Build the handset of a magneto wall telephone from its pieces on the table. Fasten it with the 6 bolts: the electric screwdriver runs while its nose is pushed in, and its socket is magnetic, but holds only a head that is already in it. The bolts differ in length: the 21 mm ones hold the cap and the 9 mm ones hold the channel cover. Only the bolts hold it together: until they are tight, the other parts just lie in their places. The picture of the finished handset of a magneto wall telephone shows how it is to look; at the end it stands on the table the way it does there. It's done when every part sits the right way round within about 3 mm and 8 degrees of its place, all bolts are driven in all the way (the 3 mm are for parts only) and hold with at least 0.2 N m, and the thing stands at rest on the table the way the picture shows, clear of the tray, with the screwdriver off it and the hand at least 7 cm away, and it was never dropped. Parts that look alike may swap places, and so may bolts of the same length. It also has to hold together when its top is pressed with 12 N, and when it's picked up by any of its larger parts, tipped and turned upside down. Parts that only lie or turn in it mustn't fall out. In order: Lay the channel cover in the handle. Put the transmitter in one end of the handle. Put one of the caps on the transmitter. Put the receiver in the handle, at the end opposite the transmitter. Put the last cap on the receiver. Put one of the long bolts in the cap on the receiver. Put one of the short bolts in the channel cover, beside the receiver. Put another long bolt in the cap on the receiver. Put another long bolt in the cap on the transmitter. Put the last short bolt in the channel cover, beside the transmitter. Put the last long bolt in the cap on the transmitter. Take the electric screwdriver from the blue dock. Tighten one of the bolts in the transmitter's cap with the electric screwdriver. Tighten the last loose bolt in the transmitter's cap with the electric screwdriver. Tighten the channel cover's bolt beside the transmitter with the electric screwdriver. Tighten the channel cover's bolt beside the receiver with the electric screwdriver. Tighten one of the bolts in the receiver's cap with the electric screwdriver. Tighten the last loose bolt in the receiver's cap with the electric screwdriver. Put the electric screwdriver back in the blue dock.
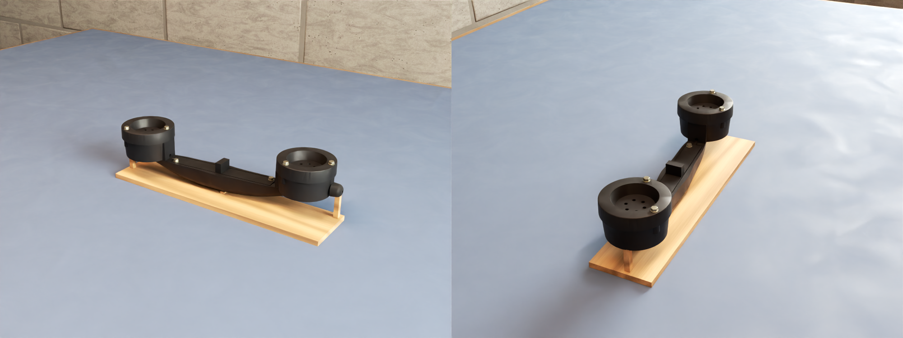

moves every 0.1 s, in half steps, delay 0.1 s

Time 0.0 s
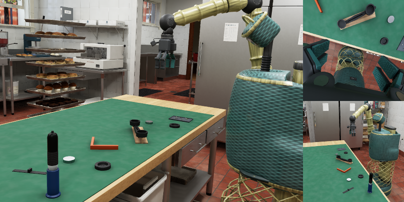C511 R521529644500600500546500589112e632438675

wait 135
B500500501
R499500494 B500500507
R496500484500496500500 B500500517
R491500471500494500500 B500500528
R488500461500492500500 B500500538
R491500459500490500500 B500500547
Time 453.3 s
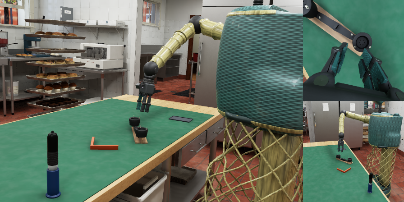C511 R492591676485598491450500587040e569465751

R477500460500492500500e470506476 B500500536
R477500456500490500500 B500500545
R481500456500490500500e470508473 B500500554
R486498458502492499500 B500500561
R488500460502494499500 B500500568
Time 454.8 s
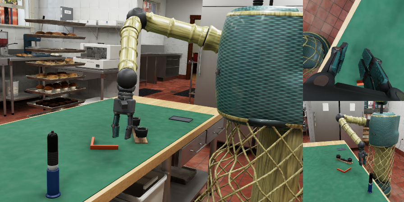C511 R479591546497598483402500519040e479468656

R490500532500506500500 B500500543
R489498536500506500500 B500500533
R486498542500508500500e501496541 B500500522
R482498547500510500500 B500500512
R483500549500510500500
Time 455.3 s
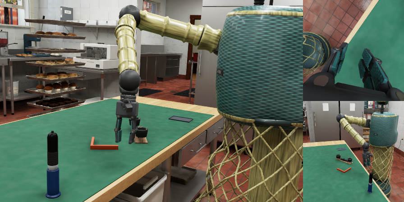C511 R481591540497599483401500516040e473466648

R486500542500508500500e502498540
R492500527500504500500
R495500515500502500500
hold
R499500502
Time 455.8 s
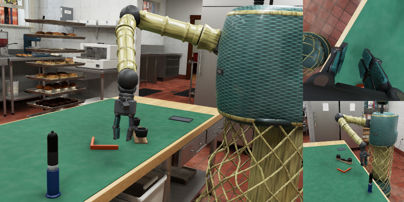C511 R478591547496598483402500520040e473465655

hold
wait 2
R501500498
R500500500
E490500
E465500
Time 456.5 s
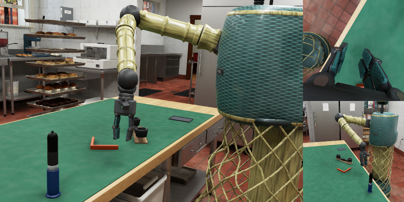C511 R478591547496598483402500520040e473465655

E434500
E410500
E405500
E421500
hold
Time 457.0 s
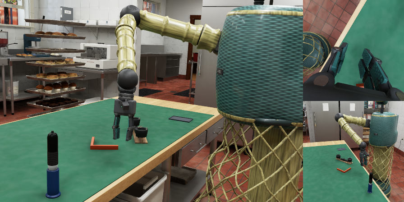C511 R478591547496598483402500520040e473465655

hold
hold
hold
hold
hold
hold
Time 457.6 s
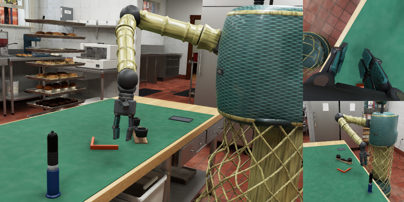C511 R478591547496598483402500520040e473465655

hold
Re501488492
Re508462471
Re515440455
R502498498e520434446
Re524434442
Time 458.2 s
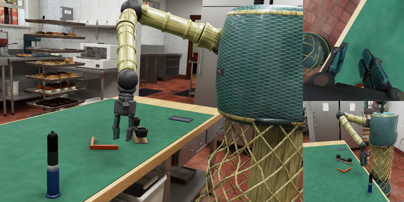C511 R478591547496598483402500520040e476454647

Re526438442
Re526442442
Re527446440
Re529450440
Re529456440
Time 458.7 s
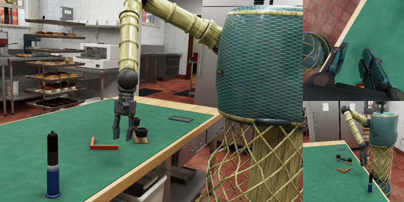C511 R478591547496598483402500520040e483439630

Re523470458
hold
hold
hold
hold
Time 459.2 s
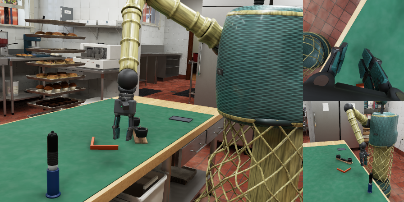C511 R478591547496598483402500520040e486435625

hold
hold
R500498498
R493492491500496500500
R486482481502492500509
R473468466504488500500
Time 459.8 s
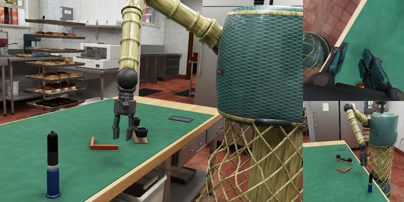C511 R477590546497599483402500518040e485436627

R462454451504482500513
R455450439504478500500
R453452435506478500506
R449452434506478500500e485534489
R449454432504476500506
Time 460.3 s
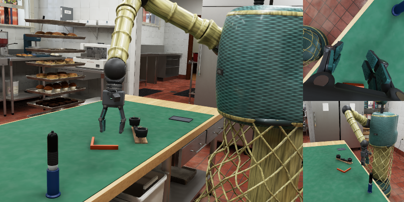C511 R466577531500599488400500499062e481444628

R446458430504476502500
R448462430504478502500
R448464428504478502500e498534452
R446466430504476502500
R446468428504476504500
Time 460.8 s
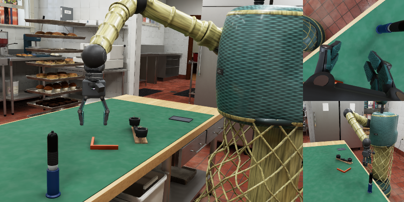C511 R451566512503600493403501477070e480453616

R446472424504478504500
R446476422504478504500e510548421
R442482424504476504500
R442490428504478506500
R450492432504480506500
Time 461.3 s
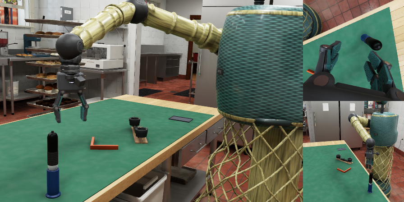C511 R436559491503600498411501455070e484467594

R464494447502484506500
R477498464500490504500
R487500483500494504500
hold
hold
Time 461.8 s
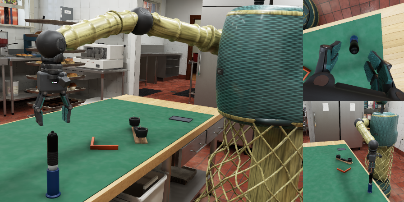C511 R428559481501600500416501446070e489475582

hold
R500498500
hold
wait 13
R500500500
R500504500
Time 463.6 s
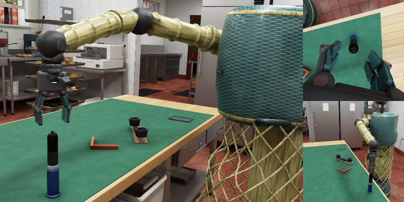C511 R428558481500600500416500446070e489474582

R500510500500500500496
R500522498
R500534496500500500490
R500544498e498532496
R500548500
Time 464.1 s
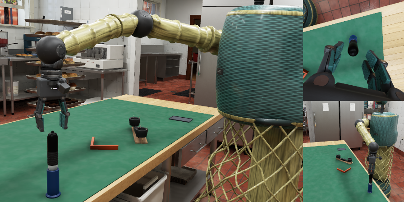C511 R428566480500600500416500446059e489480580

R498546502500500500497
R500544502
R500540500
R500538500
R500534500
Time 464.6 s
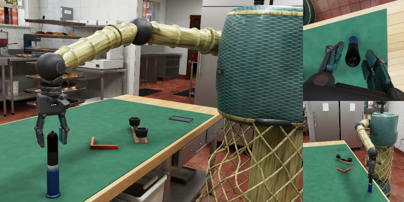C511 R428578481500600500416500446056e489487579

R502530500
R504524500
R502516500
R500508500
hold
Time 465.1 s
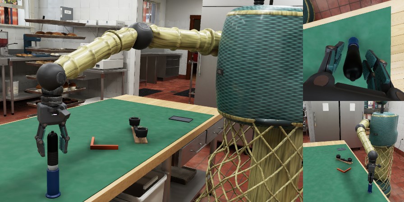C511 R428584481500600500416500446056e489490578

hold
hold
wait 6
R500500500500500500460
R500500500500500500460
R502500500500500500460
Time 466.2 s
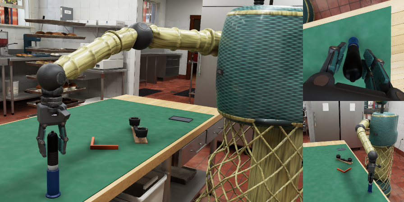C511 R428583481500600500416500446032e489490578

R502500500500500500490
R502500500500500500490
R500500500500500500490
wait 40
R502498500
R502490500
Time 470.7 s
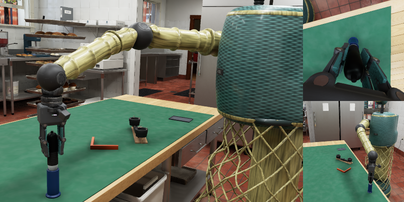C511 R428584481500600500416500446032e489490578

R502478502e495490508
R502458502
R500442504
R500428502
R500422502
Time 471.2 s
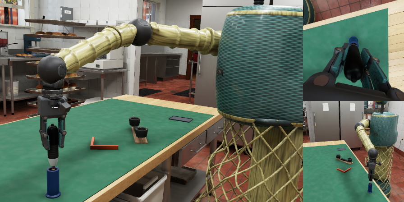C511 R428574481500600500416500446032e488482581

R500422506500502500500
R504428520500506500500e490450531
R512446547500512498500
R518464573500518498500
R523476590500524498500
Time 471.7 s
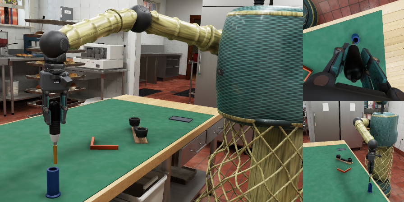C511 R430557488499600500413500452032e485466593

R528484598500526498500e478434600
R526488602500526498500
R524490604502528498500
R524492604502528498500e495448591
R526494602500526498500
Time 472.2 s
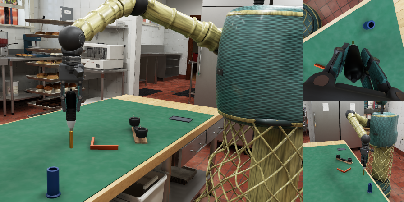C511 R437553515499600500403499475032e481448620

R524494602500526498500
R522494605502528498500e507456584
R524494606502528498500
R527494608502526500500
R528494604500526500500e519460583
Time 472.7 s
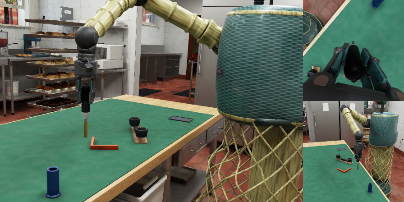C511 R443552544500600500400500500032e484435643

R528494600500528498500
R526498602502528498500e522468578
R526498602502526498500
R528500602502526500500
R526500602502528500500e530474574
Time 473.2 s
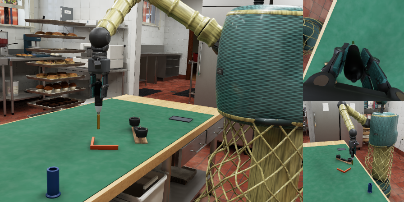C511 R450552572500600500403500525032e491425665

R524500600500526500500
R524500602500526498500
R524500604502526498500e538482575
R526500604502526500500
R526502602502528500500e542486575
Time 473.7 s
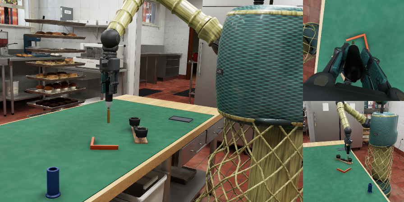C511 R457553600500600500413500549032e501420687

R526502600502528500500
R526506602502526498500
R526504602502526498500e548496574
R526504600502526500500
R526504602500528500500e554498572
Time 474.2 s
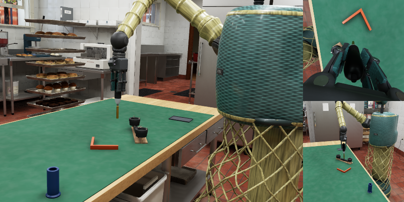C511 R464554628500600500428500569032e514418708

R528506602500528500500
R528508602502526500500e557504568
R526510602504526500500
R526510602502526500500e561508563
R526510602502526500500
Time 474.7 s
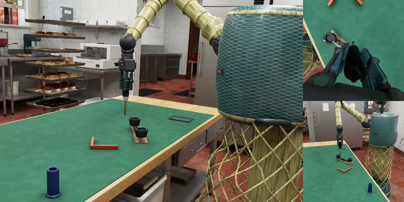C511 R472557656500600499448500585032e531419728

R526512604502528498500e563512557
R526514598502526498500
R523512584502522500500e551506538
R515506559504516500500
R507502534504510500500
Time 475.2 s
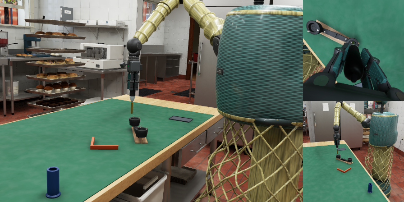C511 R478561682500600499469501595032e546422740

R501500514502504500500
hold
hold
hold
hold
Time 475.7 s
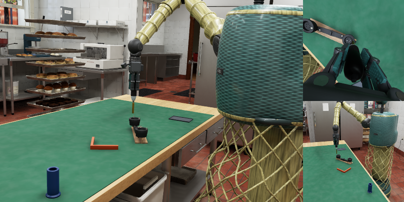C511 R479561685500600500471500596032e547421740

hold
hold
R502496500
hold
hold
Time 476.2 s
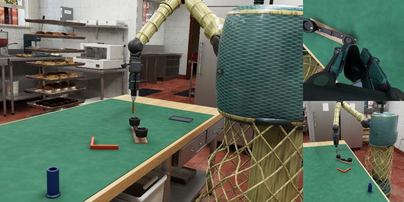C511 R479561685500600500471500596032e547421740

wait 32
R502498500
R502500500
R504504502502500500500e500504500
R506506502
R506506502
